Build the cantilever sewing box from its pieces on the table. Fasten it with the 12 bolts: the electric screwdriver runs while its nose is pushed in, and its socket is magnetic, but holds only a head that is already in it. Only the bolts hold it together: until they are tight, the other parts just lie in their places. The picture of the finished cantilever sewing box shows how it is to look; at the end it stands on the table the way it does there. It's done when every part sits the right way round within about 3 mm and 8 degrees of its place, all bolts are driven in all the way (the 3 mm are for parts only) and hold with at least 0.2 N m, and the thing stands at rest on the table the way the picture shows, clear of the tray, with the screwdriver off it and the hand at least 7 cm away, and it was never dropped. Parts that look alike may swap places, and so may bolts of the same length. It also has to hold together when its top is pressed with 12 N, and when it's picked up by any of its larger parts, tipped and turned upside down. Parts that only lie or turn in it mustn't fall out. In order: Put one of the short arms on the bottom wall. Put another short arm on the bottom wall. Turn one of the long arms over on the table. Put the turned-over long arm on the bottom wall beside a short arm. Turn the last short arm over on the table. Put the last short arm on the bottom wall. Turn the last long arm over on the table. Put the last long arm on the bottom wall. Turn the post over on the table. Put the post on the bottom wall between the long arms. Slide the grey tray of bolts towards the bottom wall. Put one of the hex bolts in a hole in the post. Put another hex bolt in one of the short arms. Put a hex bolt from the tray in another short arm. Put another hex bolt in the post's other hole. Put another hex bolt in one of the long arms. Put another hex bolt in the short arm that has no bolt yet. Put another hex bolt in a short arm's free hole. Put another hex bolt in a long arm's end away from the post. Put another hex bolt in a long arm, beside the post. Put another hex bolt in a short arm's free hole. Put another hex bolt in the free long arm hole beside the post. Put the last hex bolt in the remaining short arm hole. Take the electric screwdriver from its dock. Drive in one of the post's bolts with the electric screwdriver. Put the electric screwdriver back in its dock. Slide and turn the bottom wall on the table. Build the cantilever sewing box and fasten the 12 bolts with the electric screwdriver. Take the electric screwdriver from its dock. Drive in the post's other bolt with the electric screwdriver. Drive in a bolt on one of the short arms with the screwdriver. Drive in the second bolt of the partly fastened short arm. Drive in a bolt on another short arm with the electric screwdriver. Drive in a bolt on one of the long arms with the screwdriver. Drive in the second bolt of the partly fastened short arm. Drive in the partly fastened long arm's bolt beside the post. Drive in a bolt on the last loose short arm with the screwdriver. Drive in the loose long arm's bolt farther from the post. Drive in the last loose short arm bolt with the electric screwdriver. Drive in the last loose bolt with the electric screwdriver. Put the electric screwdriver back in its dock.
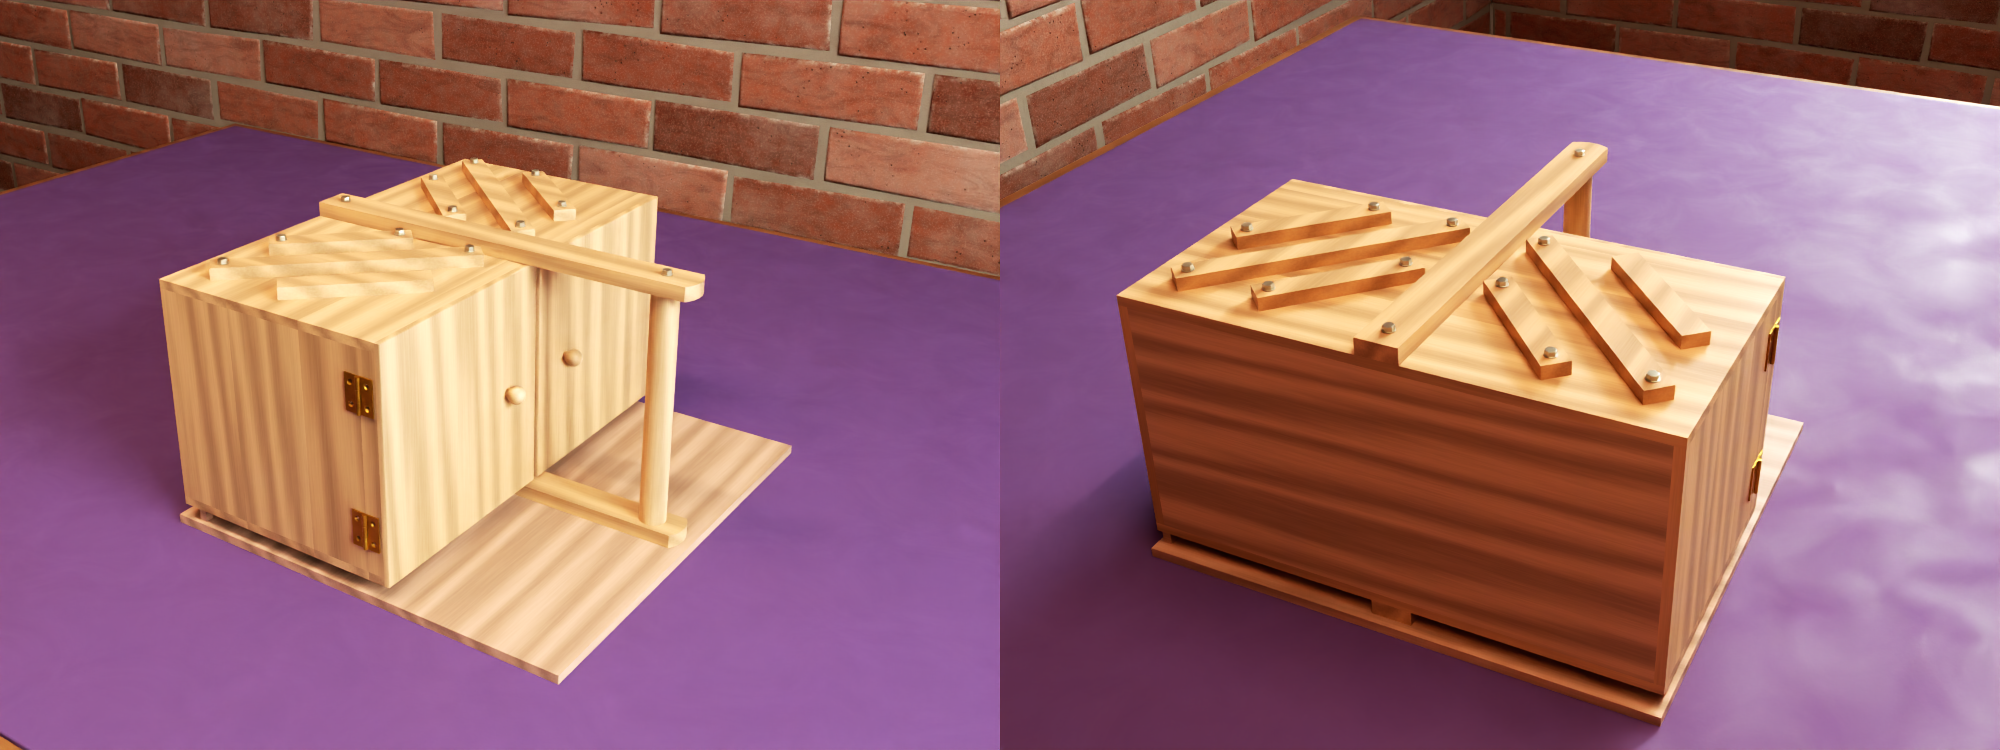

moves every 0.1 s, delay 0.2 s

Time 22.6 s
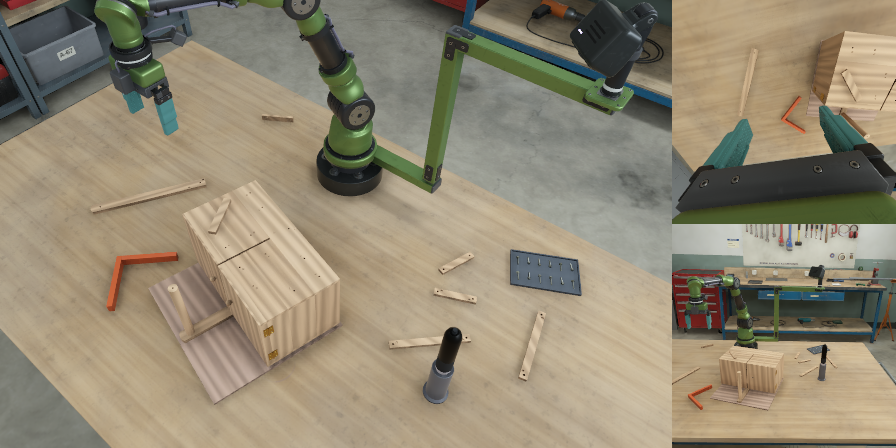C549 R409666460500600500578500437094e478620493

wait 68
R505502499500501500500
R511505498
R519510497500502500500
R527513496500503500500
R536516495500504500500
R543519494500504500500
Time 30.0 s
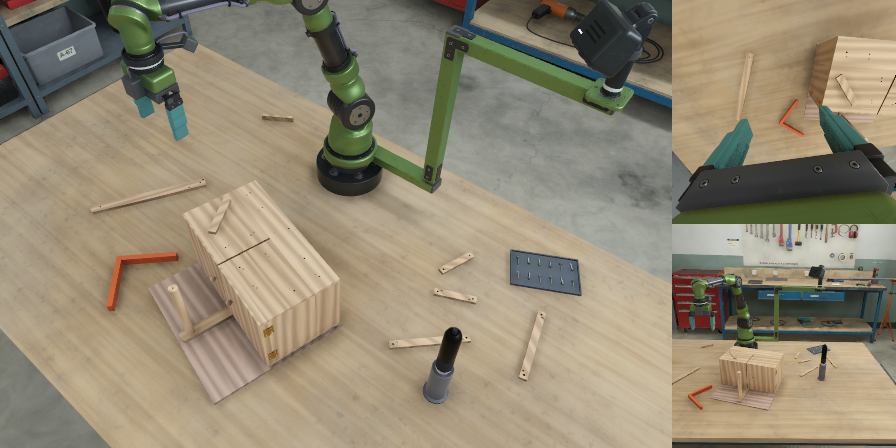C549 R416670458500600500576500435094e485618496

R545521493500503500500
R546521492500503500500
R546521492500503499500
R545520493500502499500
R544519492500502500500
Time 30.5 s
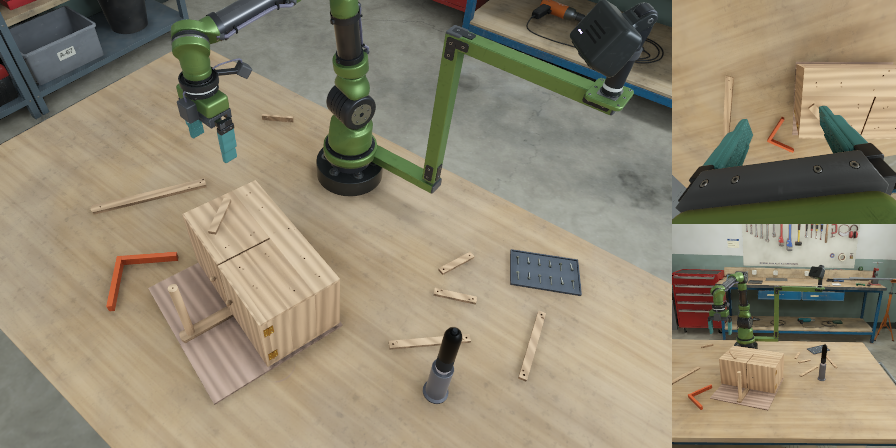C549 R441682455500600500571500430094e501614503

R543518492500502500500
R543518492500502499500
R543518492500502499500
R544519492500502499500
R545520493500502500460
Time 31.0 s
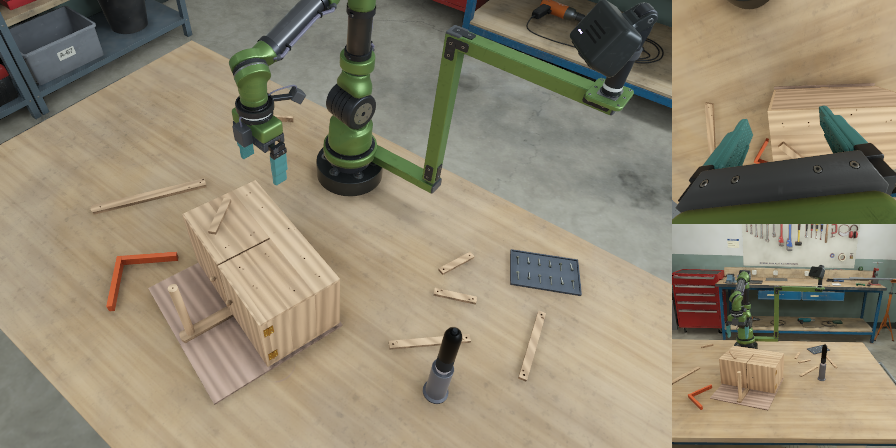C549 R464692451500600500569500427094e511615510

R545520493500502500460
R545520492500502499460
R544521492500502499500
R544521492500503500500
R544520492499503500466
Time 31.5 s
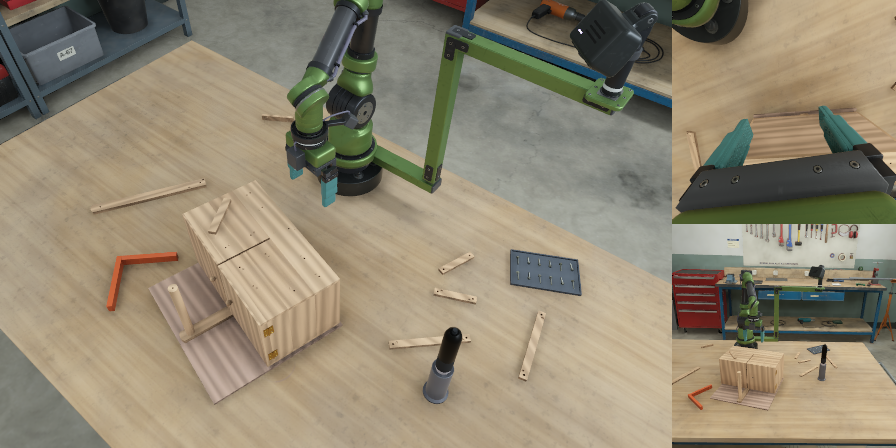C549 R489703447500600500566500425078e514615513

R544520491499502499500
R543520491500502499500
R543521492500502499500
R544521492499502499500
R546520492500502500500
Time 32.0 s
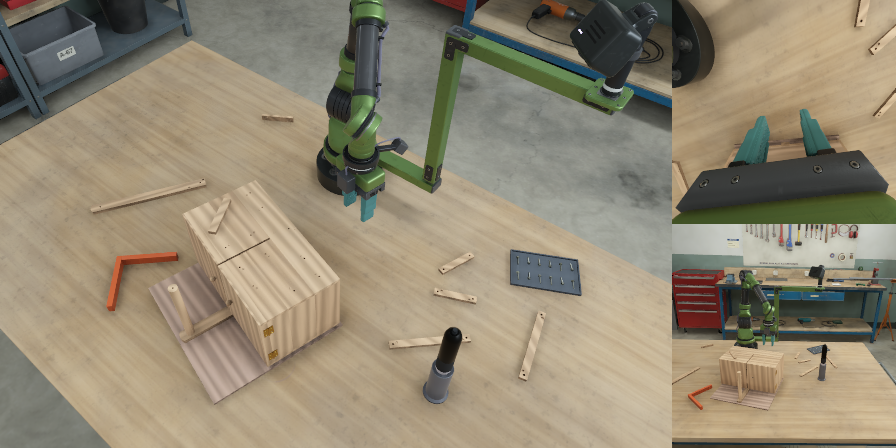C549 R510714443499600500563501422044e512615509

R546520491500502500500
R544520491499503499500
R543520491499503499500
R544520490500503499500
R544521490500504499500
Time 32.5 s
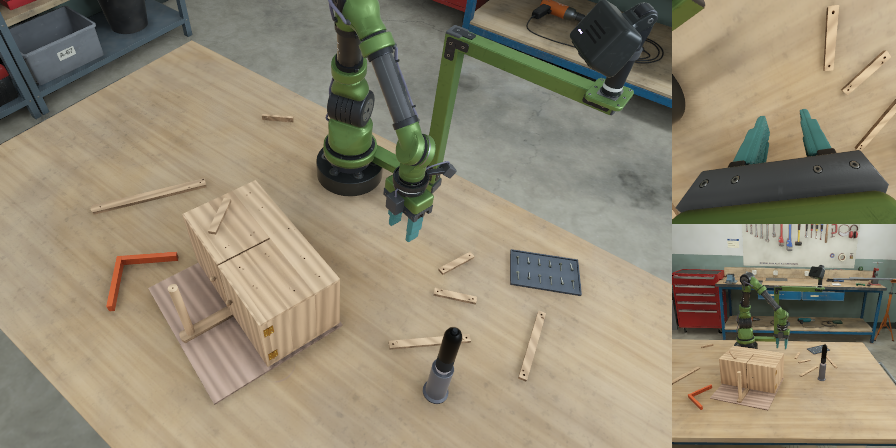C549 R537726438499600500559500419044e502617485

R543521489499504500500
R539518491499504500500
R533515493500504500500
R524511495
R516507498499502499500
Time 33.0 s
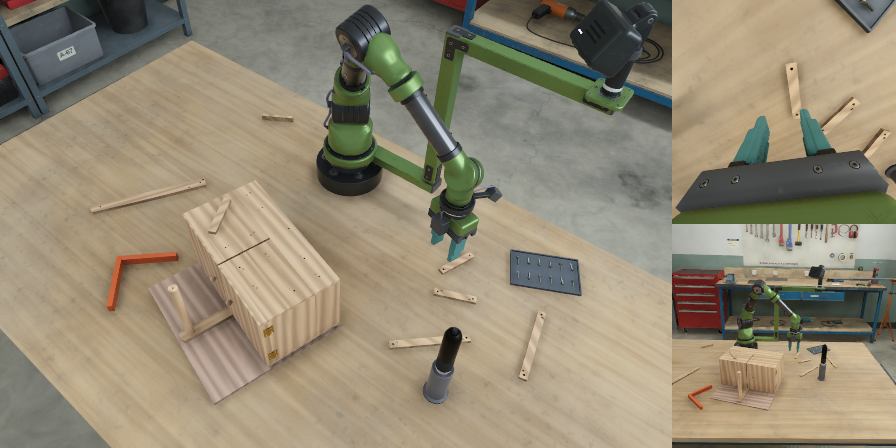C549 R559736434499600501553501415044e510627465

R508503499
hold
R500501499500500500500
hold
hold
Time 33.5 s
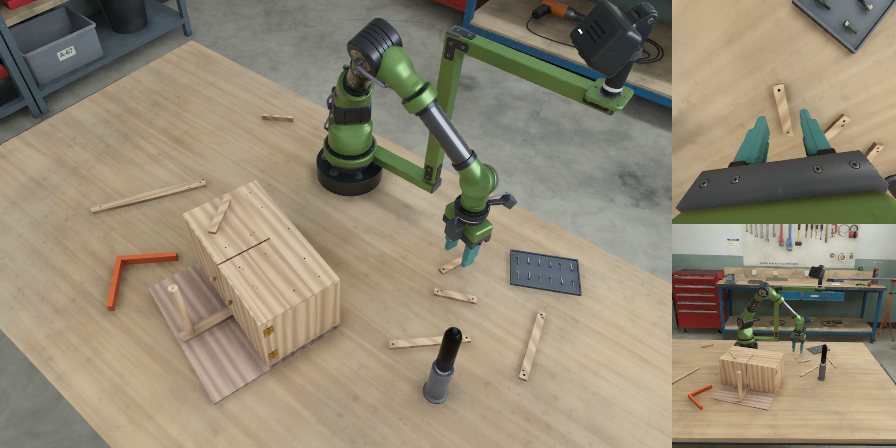C549 R563738433500600500552500414044e513629462

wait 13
R500502500
R500506500500500500482
R500510500
R500513500e501507490
R500513500
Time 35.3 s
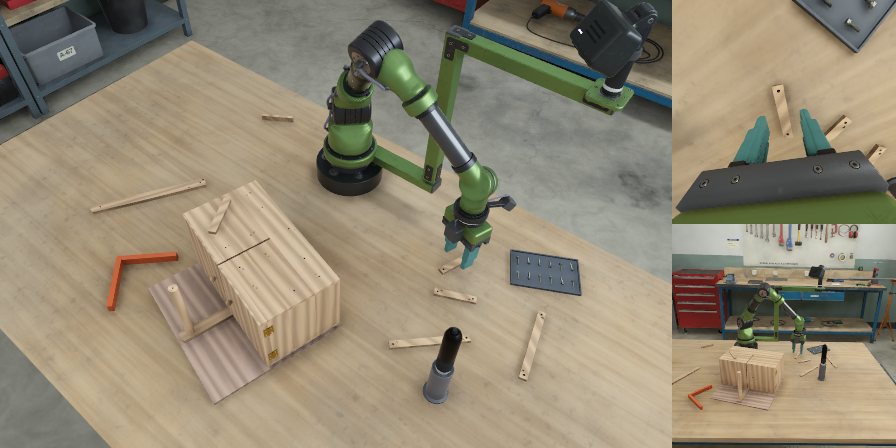C549 R563740433500600500552500414044e513629461

R500512500
R500508500
R499505500
R499503500
hold
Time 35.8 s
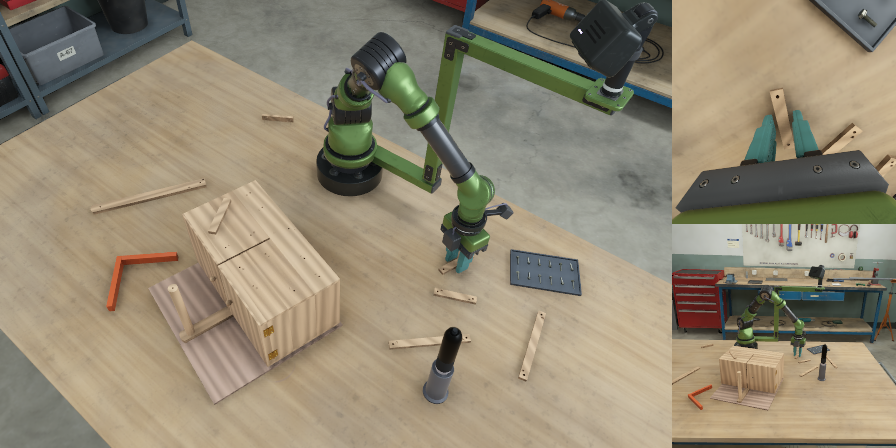C549 R563746433500600500552500414026e515633457

R500501500500500500474
hold
hold
hold
hold
hold
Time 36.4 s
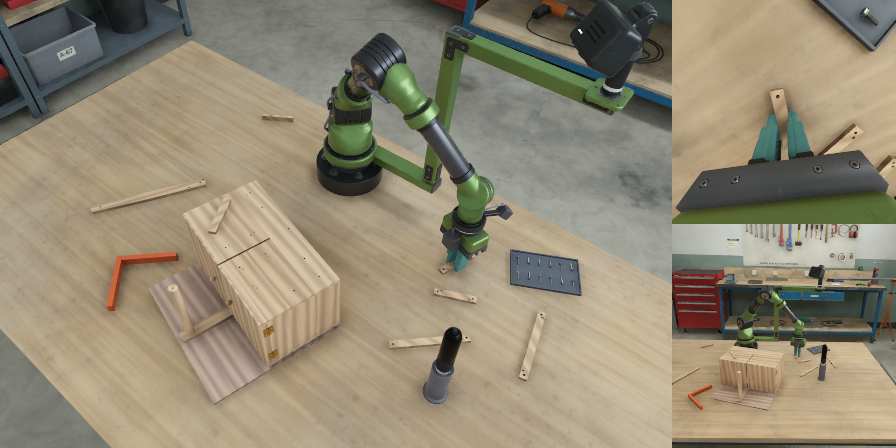C549 R563746433500600500552500415014e515633457

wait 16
R500499500
R500497500
R499489500
R496481500500502500500
R491473497500504500500
R486467495500505500500
R480463493500506500500
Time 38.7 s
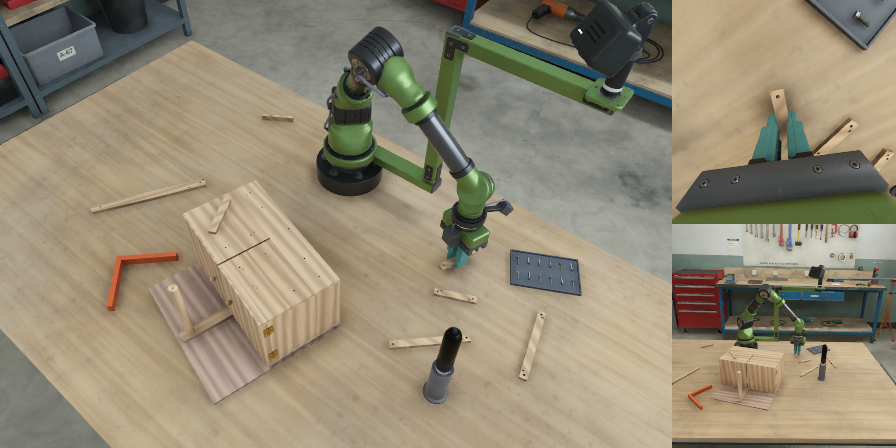C549 R562740433500600500550500413014e512628462

R475461492501507500500
R470463491501508500500
R467466491500508501500
R464469491500507501500
R462470490500507501500
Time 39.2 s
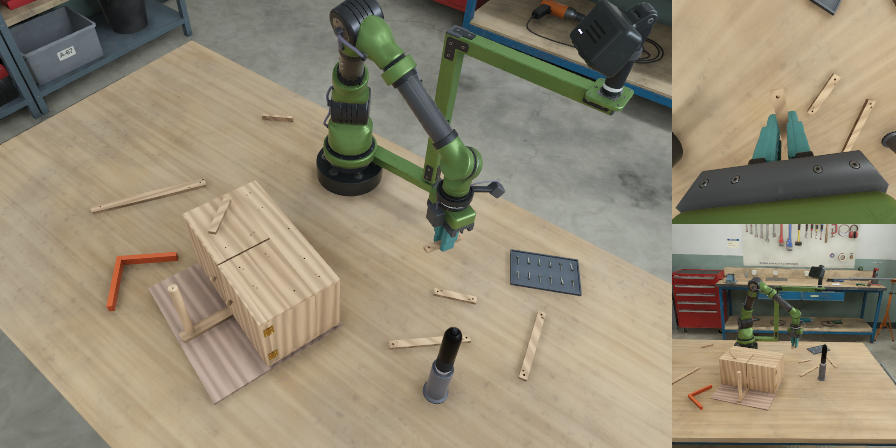C549 R551722429501600500540500408014e505621475

R461472489500507500500
R461474488501507500500
R461476487501507500500
R460477486500507501500
R458477486500507501500
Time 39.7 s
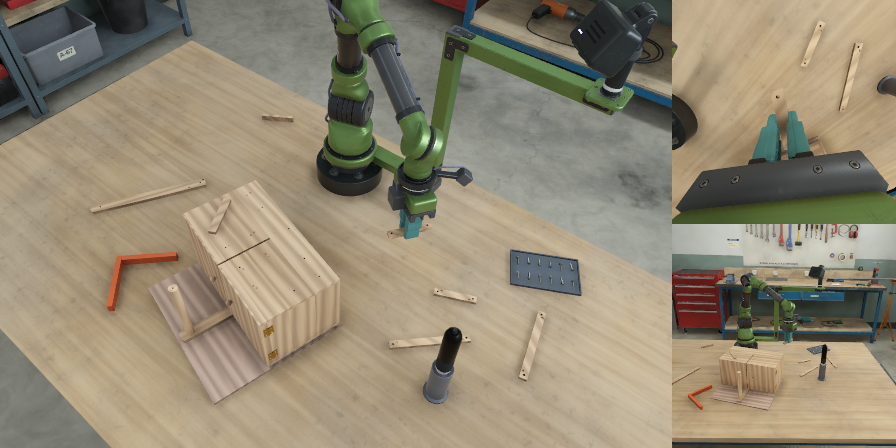C549 R528704423501600500526500403014e502616490

R457476487500507501500
R456479487500507500500
R455483487500507500500
R454487487500508500500
R454490486500508501500
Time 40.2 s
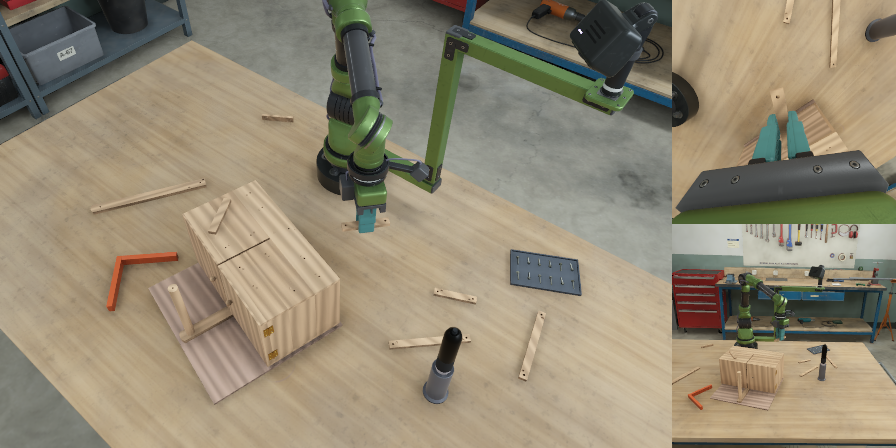C549 R508693416500600500515500401014e500616491

R454496487500509501500
R456504488500510500500
R461513489500510500500e480508486
R468520491500509501500
R479522494499507501500
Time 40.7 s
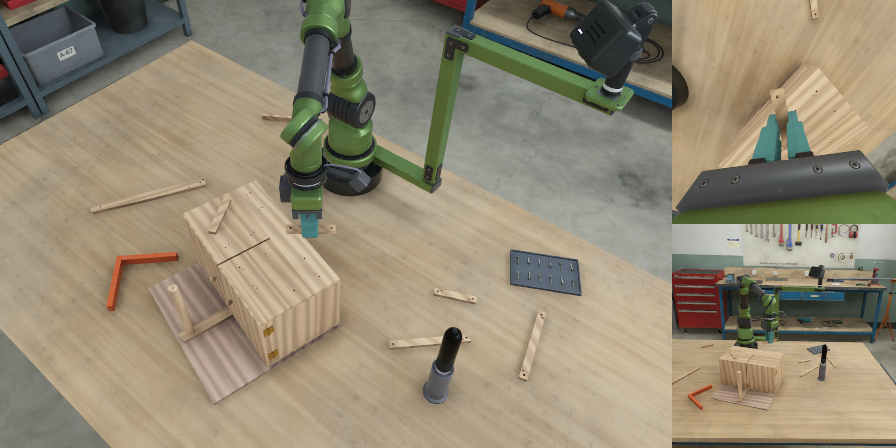C549 R481690408501600500496500400014e490619483

R488520497499505500500
R494514500
R498508500
hold
hold
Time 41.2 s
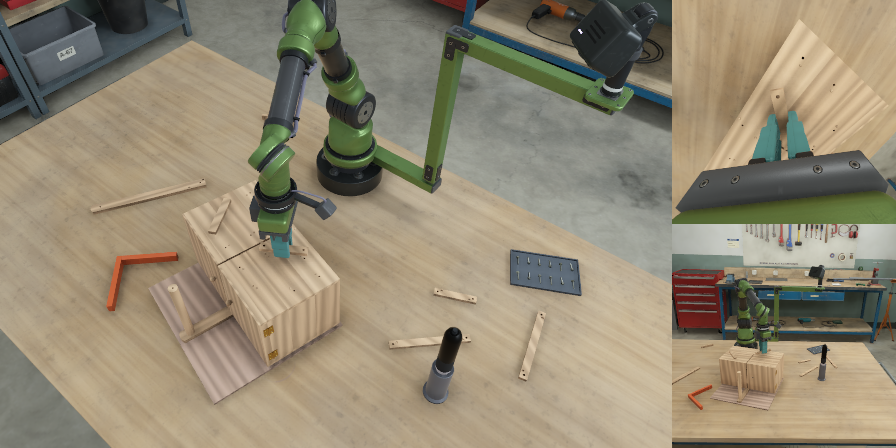C549 R472700406500600500487500401014e486621480

hold
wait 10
R500501500
R500503500
R500504500
R500505500
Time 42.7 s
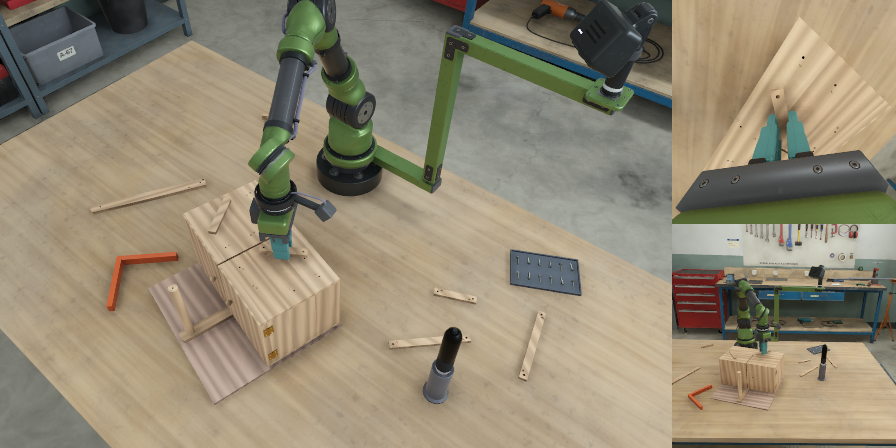C549 R472701406500600500487500401014e486621480

R500505500
R500504500
R500503500
R500503500
R500502500
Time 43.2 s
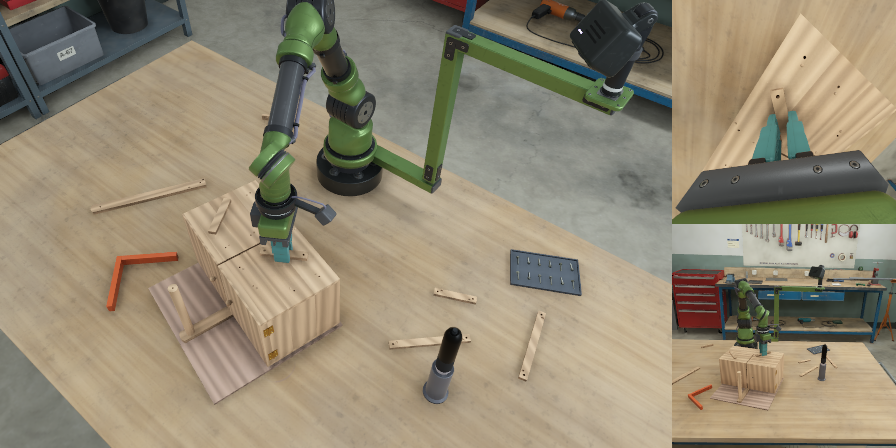C549 R472703406500600500487500401014e485622479

R500502500
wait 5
R500501500500500500515
R500501500500500500507
R500500500
hold
hold
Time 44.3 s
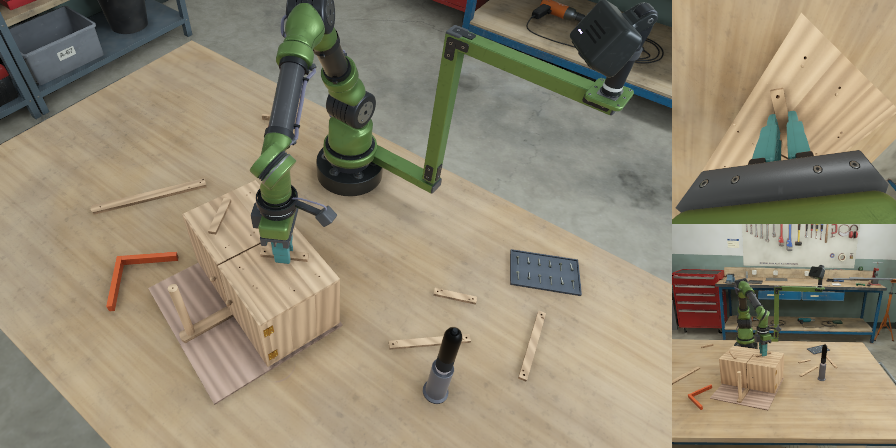C549 R472703406500600500487500401014e485622479

hold
hold
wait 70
R500498500
R500496500
R499491503
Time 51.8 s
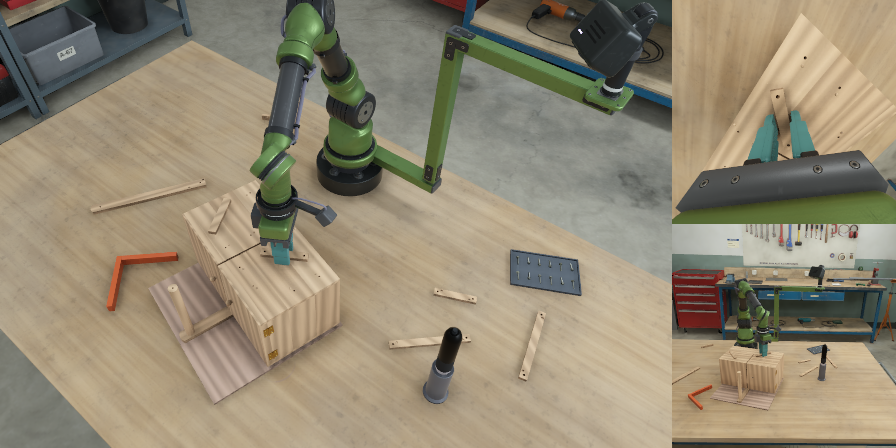C549 R472703406500600500487500401021e485622479

R498486507500500499500
R497483515500500497500
R495482523500500496500
R492484534499500495500
R491487543499500494500
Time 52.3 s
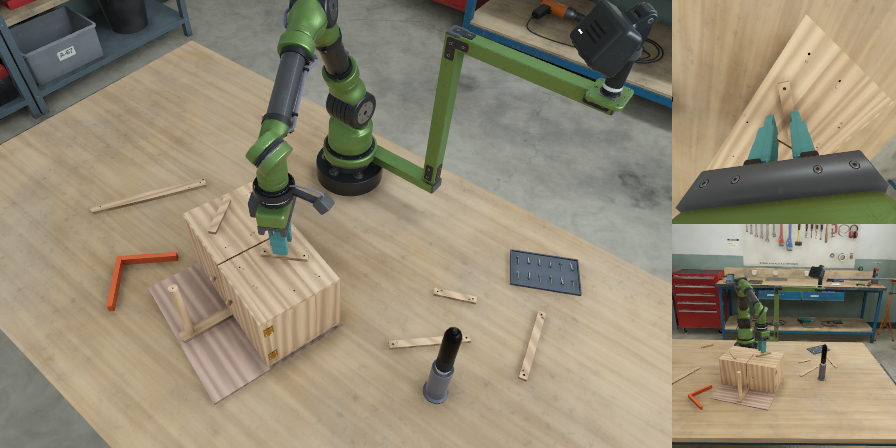C549 R471698410502600500487500401021e487620483

R490491548500500494500
R489495548500499494500
R489498548500499495500
R489500548500500496500
R489502549500500496500
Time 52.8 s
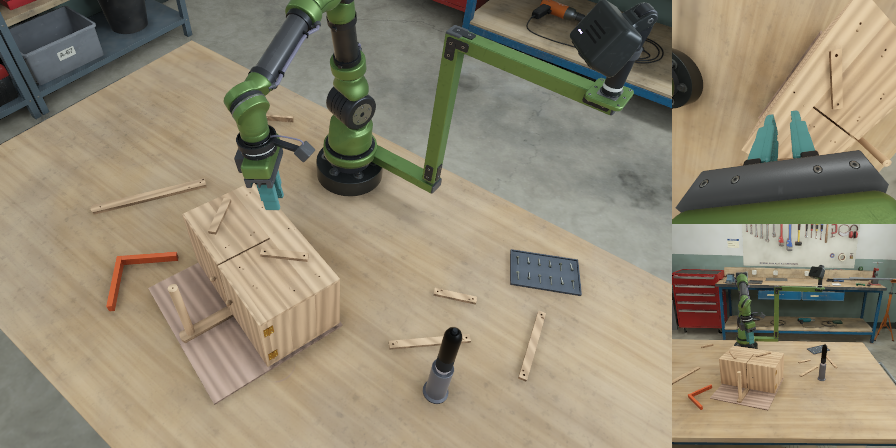C549 R466691434513599498487499401021e500615500

R489503550500500495523
R489504550501500496500
R490506550501500496500
R490508550500500496500
R489509550500499496500
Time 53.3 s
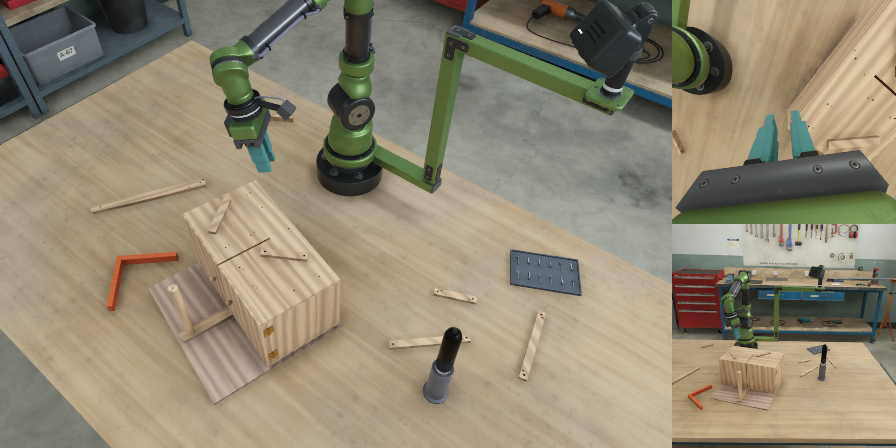C549 R460692458520598497487499401021e508614506

R489511549501499496500
R489514548501500496500
R489516546500500496500
R489518546500500496500
R489521545500500496500
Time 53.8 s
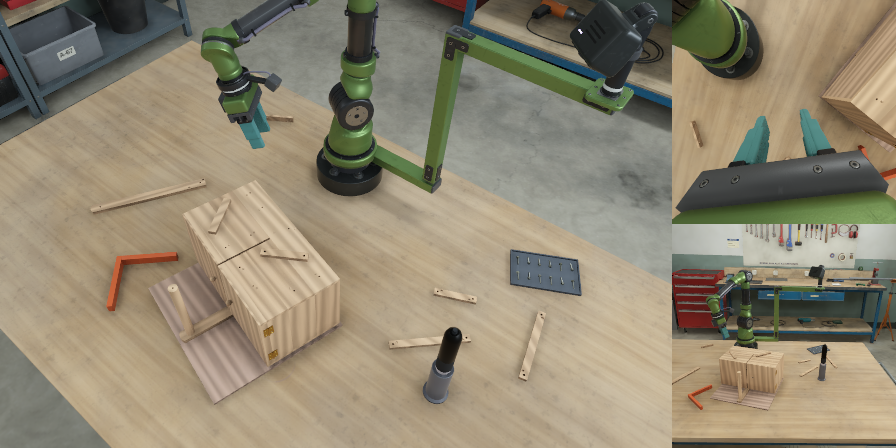C549 R454699487528596496487499401044e507614507

R490525543500499496500
R492529540500499496500
R493532537501500496500
R494535532501500496500
R494538527500500496500
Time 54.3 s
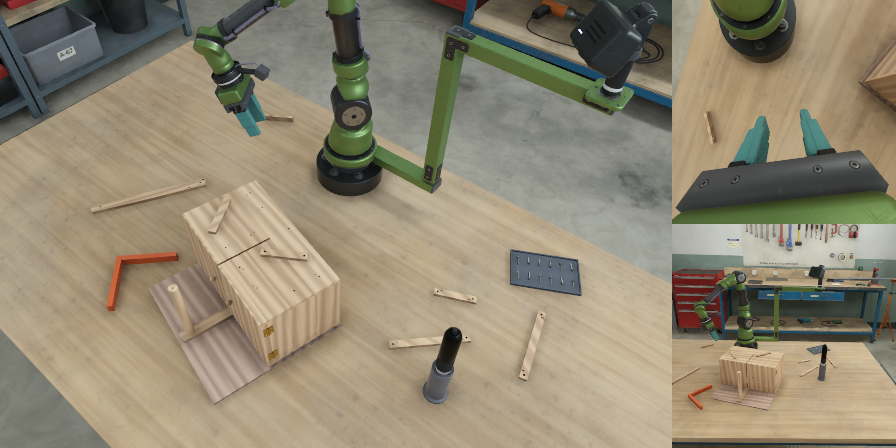C549 R449712510536593495488499401044e490616507

R496538521500500497500e461513507
R497535514500500498500
R498527507
R499517503
R500508501
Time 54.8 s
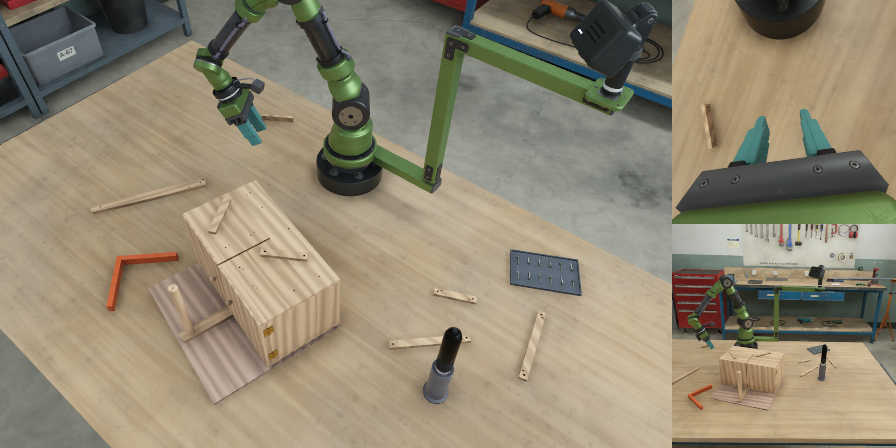C549 R446730522542591494488500401044e473621509

R500503501500500500500
hold
hold
hold
hold
